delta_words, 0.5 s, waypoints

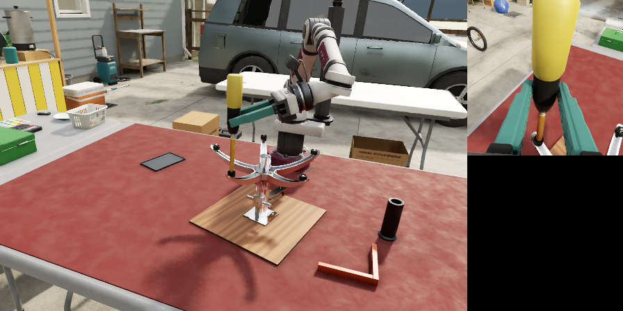R 8 225 714, -94 34 -9, -9 0 100, 29. Camera 557, 1 40 92, 100 -3 0

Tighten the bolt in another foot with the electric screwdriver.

R left 1 down 1 near 2 tipaway 0 close 29
